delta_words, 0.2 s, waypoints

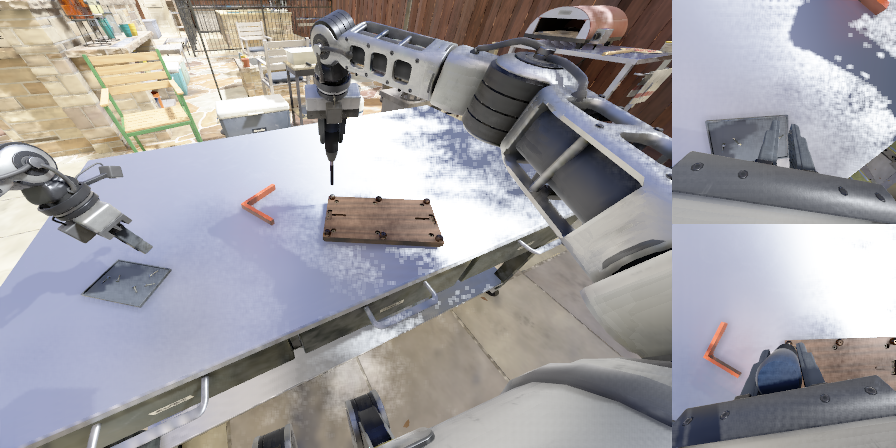R -12 242 550, -4 94 33, 99 0 11, 34. L -420 374 308, 22 97 9, 89 -16 -42, 14. Base. Head -18 45. Camera 461, 0 71 71, 100 0 0

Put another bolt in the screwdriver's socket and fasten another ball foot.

R up 1 close 10 L left 48 down 5 near 19 tipnear 3 ccw 5 tipleft 5 B500500500
